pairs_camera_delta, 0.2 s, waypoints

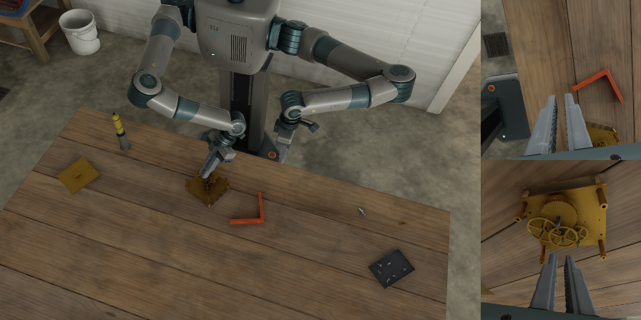R -143 52 1593, -49 71 50, 52 70 -49, 12. L 155 -25 1462, -2 57 82, -32 78 -54, 12. Base. Camera 1468, 2 -57 -82

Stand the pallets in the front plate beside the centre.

R: position x=+0 y=+0 z=+0 rotation rx=+0.0 ry=+0.1 rz=+0.0 | L: position x=+0 y=+0 z=+0 rotation rx=+0.1 ry=+0.0 rz=+0.0 grip=+40 | base forward=+0 left=+0 turn_left=+0.0
